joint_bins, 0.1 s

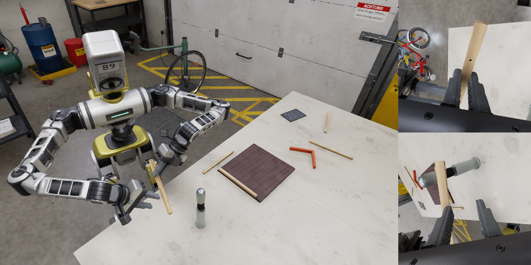R joints 86 33 -79 82 -63 64 44, 514 -21 253, 0 71 -70, 0 -70 -71, 36. L joints 84 44 -72 108 -70 66 -118, 423 38 275, 0 -68 -73, -3 73 -68, 12. Torso joints 383. Base. Camera 1066 -143 1011, -67 38 -63, 49 87 0

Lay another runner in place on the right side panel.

132 131 130 128 131 134 128 82 147 128 123 123 134 148 150 1 125 128 128 128
